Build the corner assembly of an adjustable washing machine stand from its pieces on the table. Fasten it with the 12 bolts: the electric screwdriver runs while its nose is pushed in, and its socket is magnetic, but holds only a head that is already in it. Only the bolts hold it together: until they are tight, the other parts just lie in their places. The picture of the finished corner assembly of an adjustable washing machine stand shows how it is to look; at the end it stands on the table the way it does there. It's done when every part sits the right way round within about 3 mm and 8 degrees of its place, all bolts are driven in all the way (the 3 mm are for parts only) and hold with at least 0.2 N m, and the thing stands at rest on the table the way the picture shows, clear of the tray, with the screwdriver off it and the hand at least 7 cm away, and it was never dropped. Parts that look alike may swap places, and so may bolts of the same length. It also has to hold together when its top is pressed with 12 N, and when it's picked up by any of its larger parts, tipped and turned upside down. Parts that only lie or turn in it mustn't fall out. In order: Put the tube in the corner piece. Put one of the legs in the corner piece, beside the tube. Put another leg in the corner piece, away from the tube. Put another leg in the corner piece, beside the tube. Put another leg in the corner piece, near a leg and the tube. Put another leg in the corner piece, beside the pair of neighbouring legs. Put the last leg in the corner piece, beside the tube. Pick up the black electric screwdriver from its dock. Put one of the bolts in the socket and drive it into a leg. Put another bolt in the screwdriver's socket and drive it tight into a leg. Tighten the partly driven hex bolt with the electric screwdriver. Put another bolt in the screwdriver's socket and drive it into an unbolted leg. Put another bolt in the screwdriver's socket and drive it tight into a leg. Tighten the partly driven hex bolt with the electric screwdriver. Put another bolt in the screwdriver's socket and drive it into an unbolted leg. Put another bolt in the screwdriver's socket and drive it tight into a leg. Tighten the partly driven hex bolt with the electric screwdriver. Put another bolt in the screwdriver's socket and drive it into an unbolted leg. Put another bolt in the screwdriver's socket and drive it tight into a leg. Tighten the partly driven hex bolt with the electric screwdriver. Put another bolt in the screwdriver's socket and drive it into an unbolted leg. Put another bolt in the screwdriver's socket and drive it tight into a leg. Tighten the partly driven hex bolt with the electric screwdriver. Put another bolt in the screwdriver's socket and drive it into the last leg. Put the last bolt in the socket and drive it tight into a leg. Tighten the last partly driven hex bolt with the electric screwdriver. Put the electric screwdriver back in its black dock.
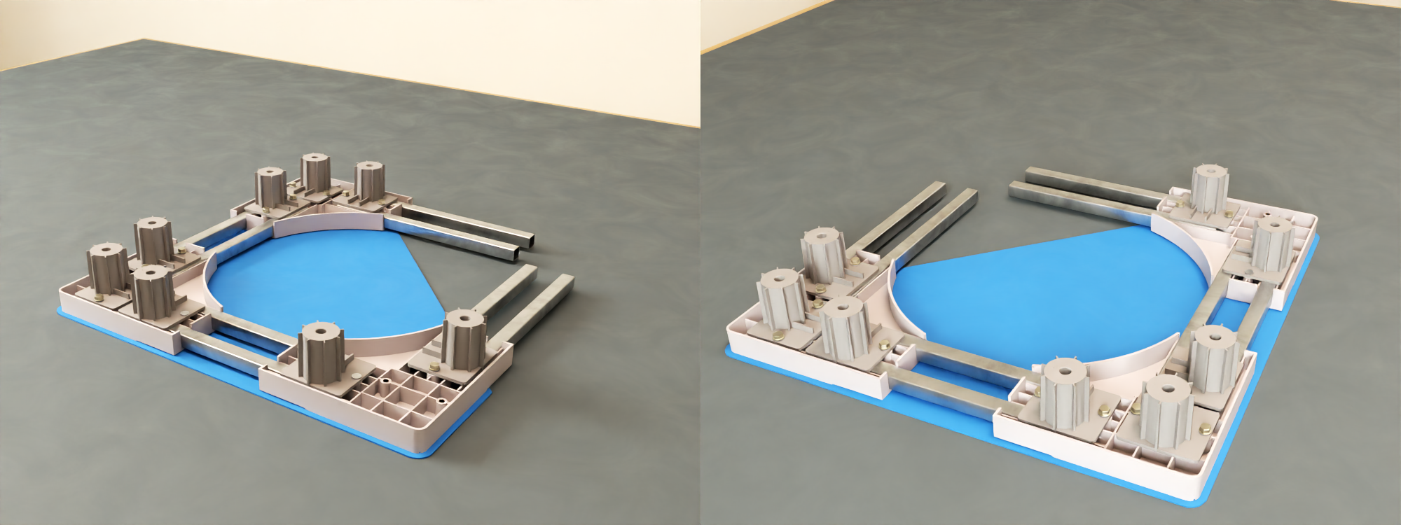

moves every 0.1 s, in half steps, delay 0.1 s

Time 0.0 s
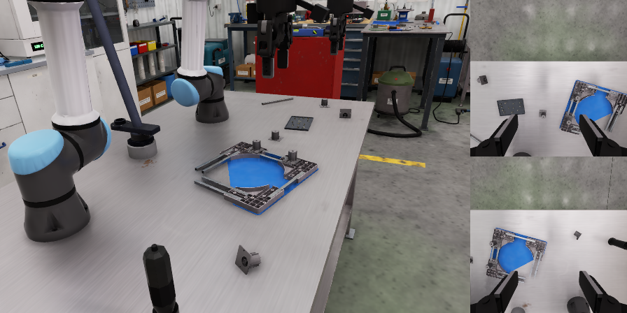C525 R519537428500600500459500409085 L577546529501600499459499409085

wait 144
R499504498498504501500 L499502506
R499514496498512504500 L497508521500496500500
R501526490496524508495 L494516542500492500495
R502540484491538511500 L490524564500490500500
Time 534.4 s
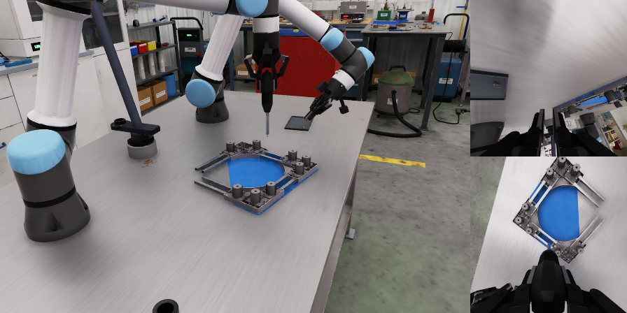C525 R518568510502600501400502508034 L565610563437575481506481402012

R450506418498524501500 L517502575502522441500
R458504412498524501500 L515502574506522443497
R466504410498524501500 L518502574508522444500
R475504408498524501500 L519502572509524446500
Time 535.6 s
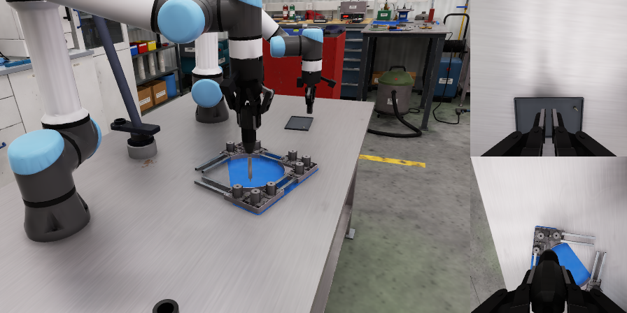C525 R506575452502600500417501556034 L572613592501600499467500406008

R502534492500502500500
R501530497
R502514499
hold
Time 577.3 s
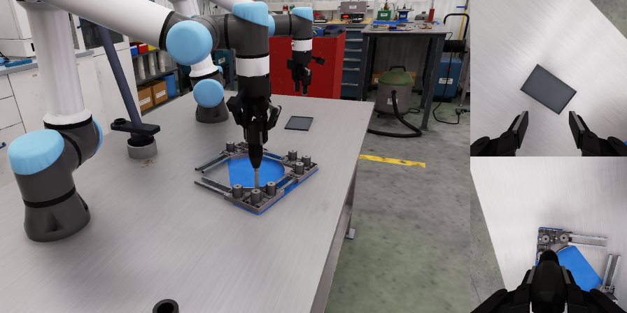C525 R509583451502600499417502556034 L562594595501600499527499404060

hold
hold
hold
hold
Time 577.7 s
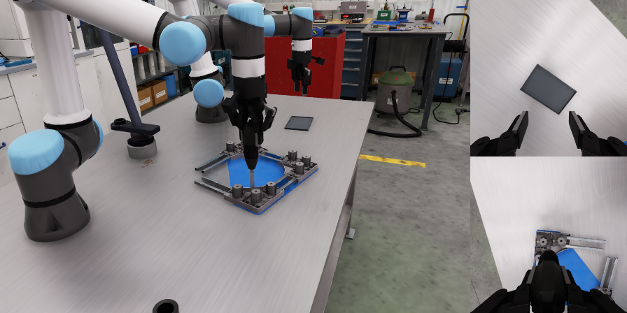C525 R507583450502600500417502556034 L562594595501600499527499404060

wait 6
R500500500
R500504500
R497506499500490500500
R497504499500462500500
R500500500500440500500
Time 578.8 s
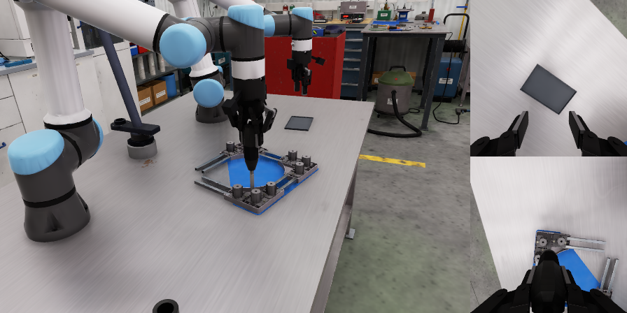C525 R507584450501600500416501554034 L562594595501600499527499404060

R501498497500430500500
R501498497500428500500
R503498501498428501500
R501498504498426501500
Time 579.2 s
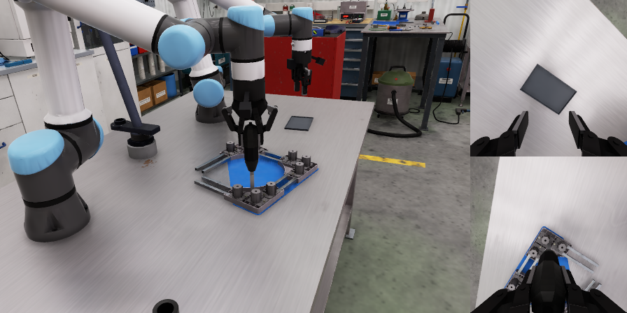C525 R507584450501600501400501500034 L562594595501600499527499404060

R495498503500428500500
R496498501500430500500
R499500496500430500500
R504500495501438502500
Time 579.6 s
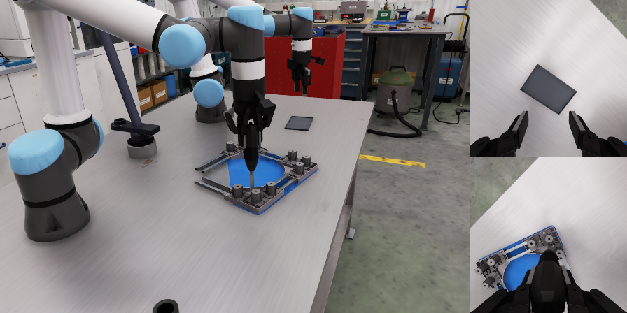C525 R506584450501600501415501448034 L562594595501600499527499404060

R504500499500454500500
R503500505500484500500
R496500505499532498500
R494500502499568498500
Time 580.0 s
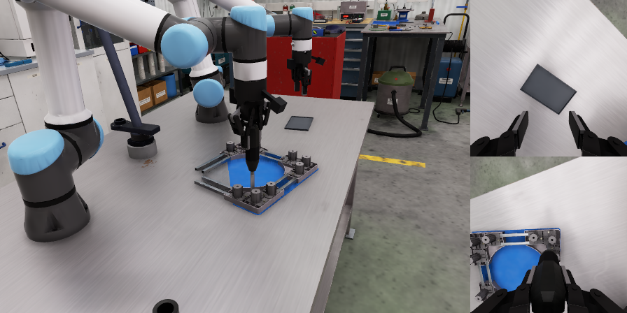C525 R507584450499600501431500428034 L562594595501600499527499404060

R497500495502580499500
R503500493503582501500
R503500498501580502500
R502502503498578501500
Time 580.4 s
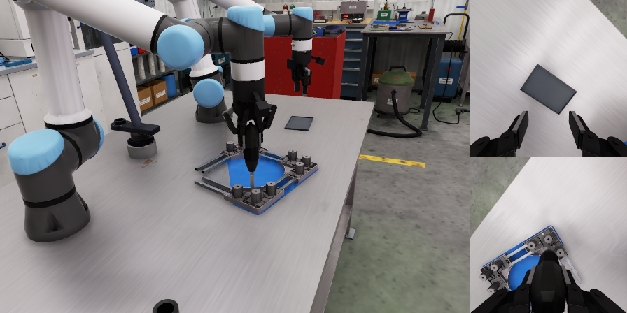C525 R507584450501600502401501483034 L562594595501600499527499404060

R502502503497578499500
R501500502498576501500
R502498499500570500500
R501498497500554500500
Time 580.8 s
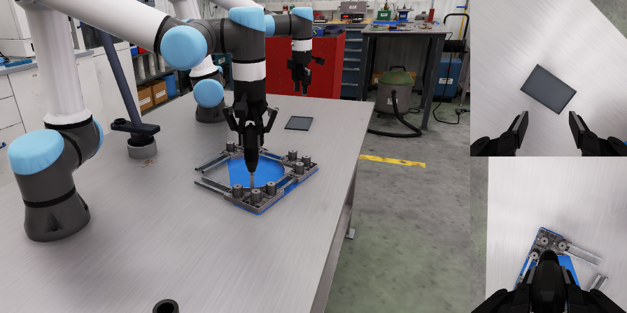C525 R507585450501600500406501534034 L562594595501600499527499404060

R499498498500530500500
R500498500
hold
hold
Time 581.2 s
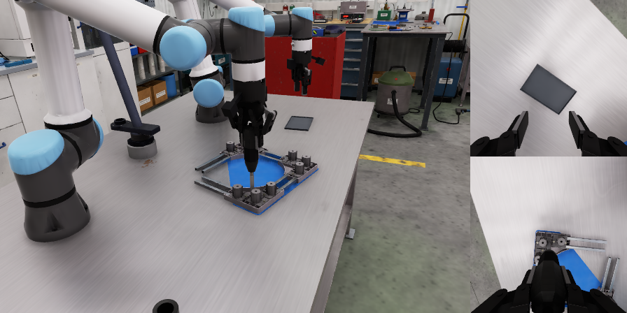C525 R507585450501600500418501557034 L562594595501600499527499404060

hold
hold
hold
hold
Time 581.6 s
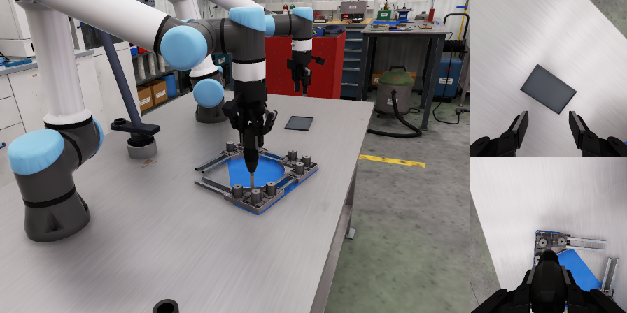C525 R507585450501600500418501557034 L562594595501600499527499404060

hold
hold
hold
R500502500
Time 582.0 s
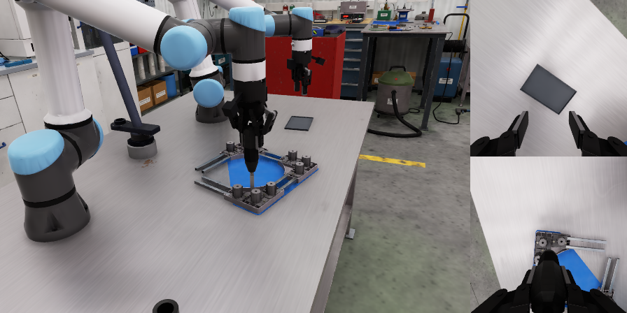C525 R507585450501600500418501557034 L562594595501600499527499404060

R499504498
R499506498
R499508498
hold
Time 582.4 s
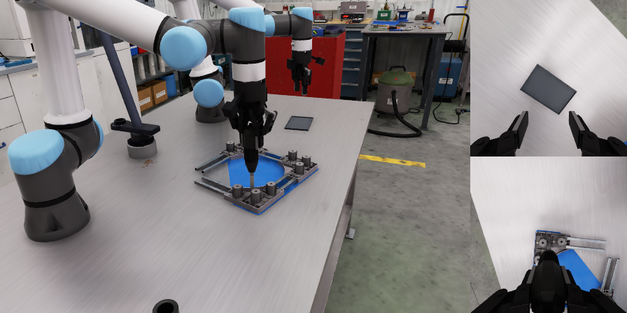C525 R507585450501600500418501557034 L562594595501600499527499404060

R500508500
hold
hold
hold
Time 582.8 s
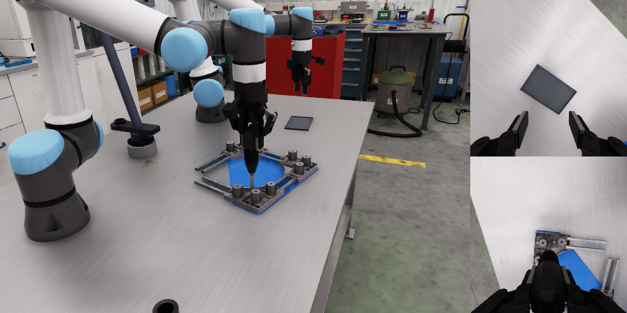C525 R507586450501600500418501557034 L562594595501600499527499404060

hold
hold
hold
hold
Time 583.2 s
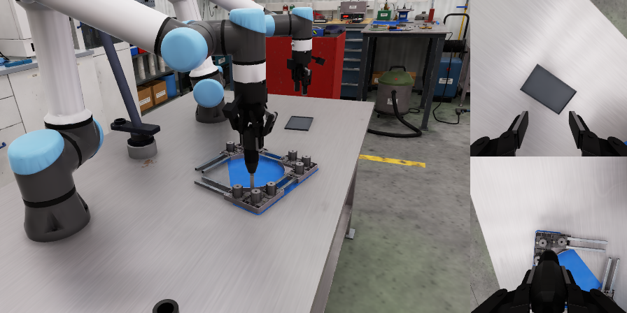C525 R507586450501600500418501557034 L562594595501600499527499404060

hold
hold
hold
hold
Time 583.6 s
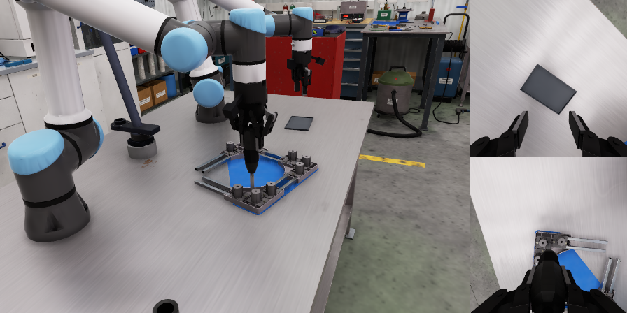C525 R507586450501600500418501557034 L562594595501600499527499404060

hold
R499506498
hold
R500506500
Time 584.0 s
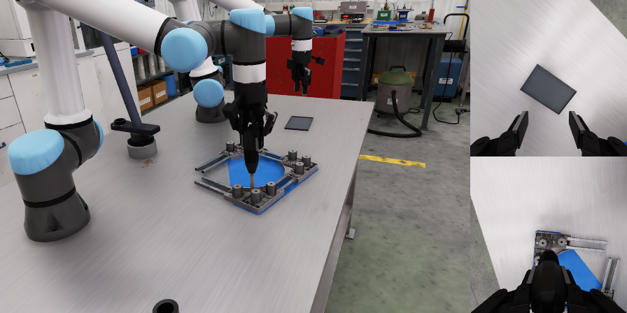C525 R507586450501600500418500557034 L562594595501600499527499404060

R500506500497500499500
hold
hold
hold
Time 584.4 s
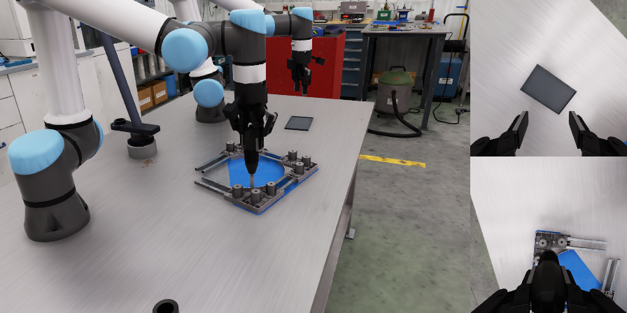C525 R507586450501600500417501556034 L562594595501600499527499404060

hold
hold
R499506498
hold
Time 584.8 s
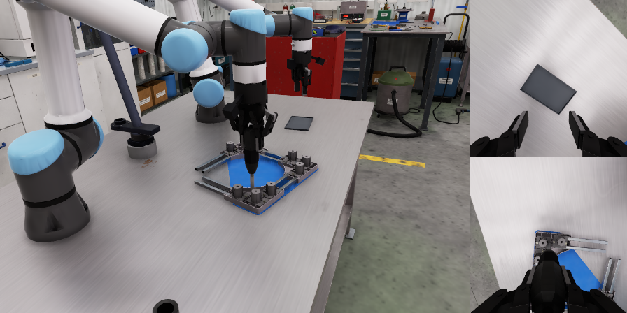C525 R507586450501600500418501557034 L562594595501600499527499404060

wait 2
R499504498
R499500498
R500498500
R500498500
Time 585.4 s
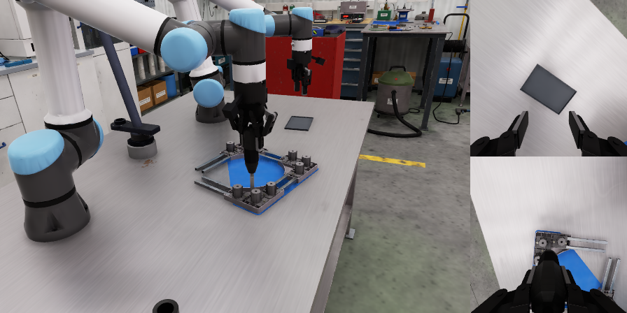C525 R507586450501600500418501557034 L562594595501600499527499404060

hold
hold
hold
hold
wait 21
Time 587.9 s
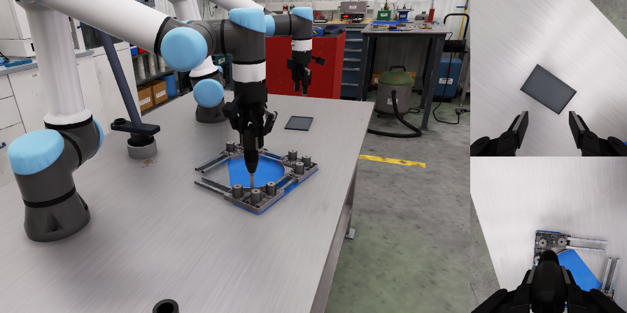C525 R507585450501600500418501557034 L562594595501600499527499404060

hold
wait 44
R501492497
R499474496
R497450492497498499500
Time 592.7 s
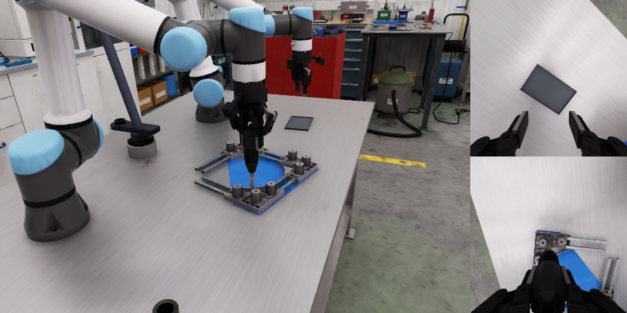C525 R507585450501600500418501557034 L562594595501600499527499404060

R491432487500496500500
R481426474500494500500
R467428457498488501500
R457438442499484503500
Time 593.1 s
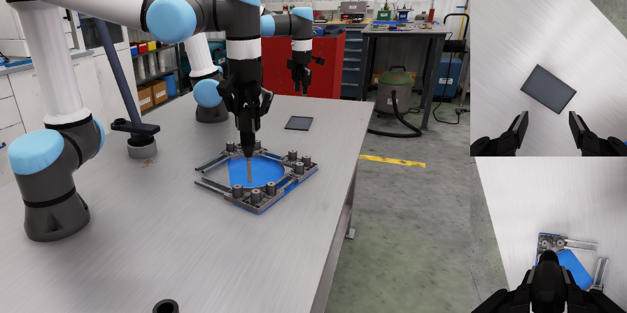C525 R504571445502600499415502553034 L562594595501600499527499404060

R451446434501484502500
R450448428501482502500
R450450421498480501500
R453456416498478501500
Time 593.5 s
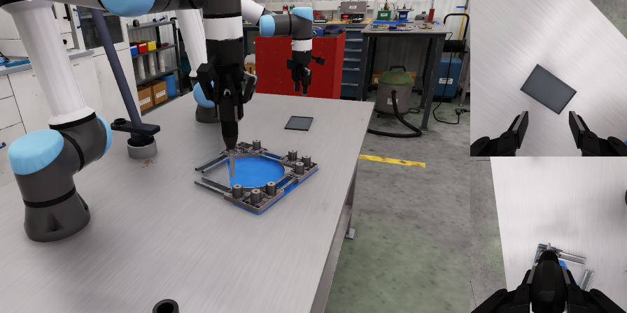C525 R493559430502600500409501541034 L562594595501600499527499404060

R457460411499476503500
R461464406499474503500
R461468406498472501500
R461472406498470501500
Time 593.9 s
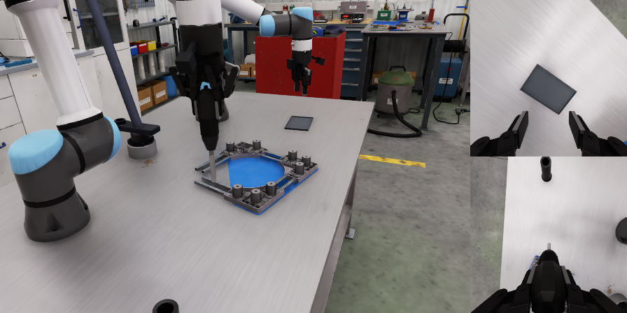C525 R484551410501600501403501524034 L562594595501600499527499404060

R463476405498470501500
R463480402498470501500
R463486402498472501500
R465490401498472501500
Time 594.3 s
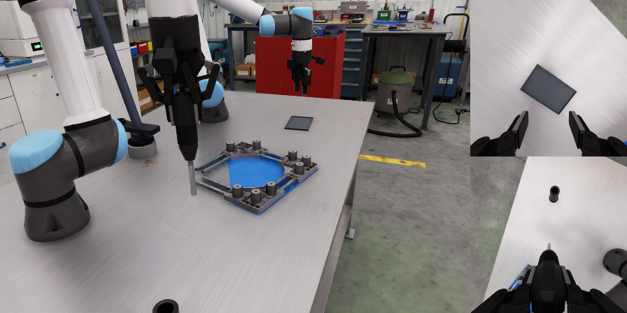C525 R476546390501600501400501502034 L562594595501600499527499404060

R471496402498472501500
R478504402498474501500
R486514399498476501500
R491522400500478500500
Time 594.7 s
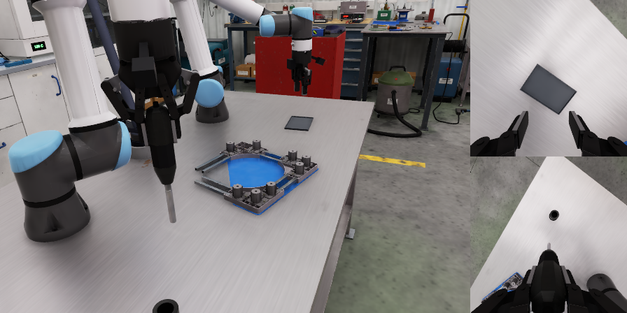C525 R470547368501600501402501481034 L562594595501600499527499404060

R494526401500480500500
R496528414498482501500
R498534439497488499500
R499540462497492499500
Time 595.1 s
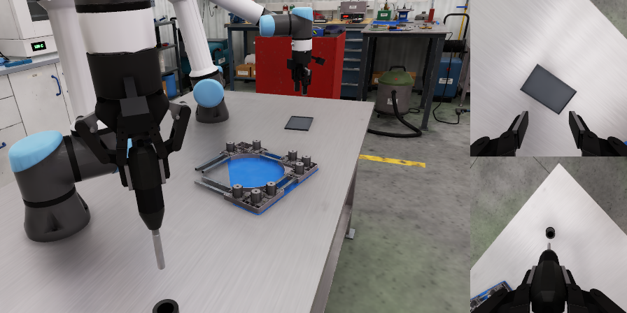C525 R469553348500600501406501467034 L562594595501600499527499404060

R500544486
R501542497
R500536500
R502528499
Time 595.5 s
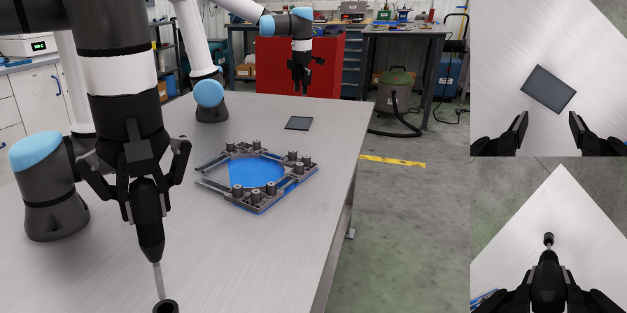C525 R469562345501600501406501465034 L562594595501600499527499404060

R502524499
R500528500
R500536500
R500548500
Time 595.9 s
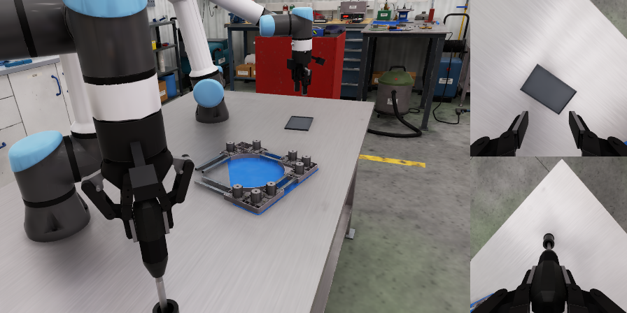C525 R469570344501600501406501465034 L562594595501600499527499404060

R500558500
R500556500
R498548501
R498536501
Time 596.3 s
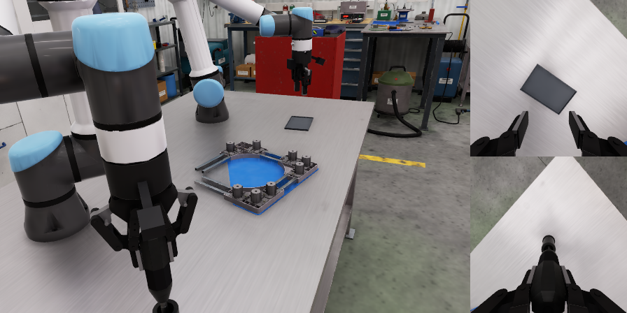C525 R469583344501600501406501465034 L562594595501600499527499404060

R498522501
R500514500
R500514500
R500510500
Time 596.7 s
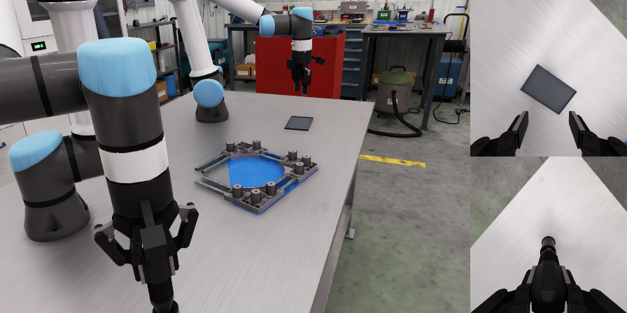C525 R469588345501600501406501465034 L562594595501600499527499404060

hold
hold
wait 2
R498502501501500502528
hold
